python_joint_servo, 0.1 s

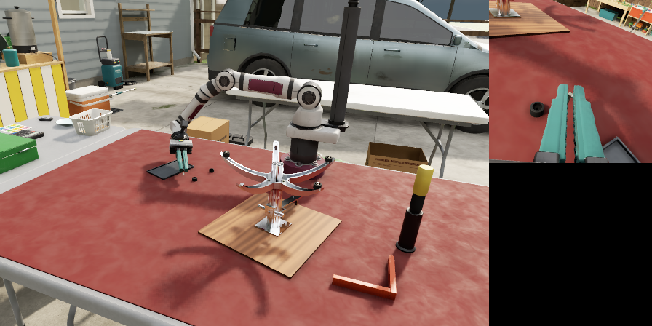R joints 82 78 63 22 111 -9, 260 -363 48, 79 54 -31, 59 -80 11, 6. Camera 1217 218 557, -86 -32 -40, -36 93 3
arm.servo_j([1.433, 1.362, 1.105, 0.386, 1.942, -0.160])
arm.gripper.move(0.006)

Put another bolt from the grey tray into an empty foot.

arm.servo_j([1.433, 1.365, 1.105, 0.390, 1.933, -0.156])
arm.gripper.move(0.000)
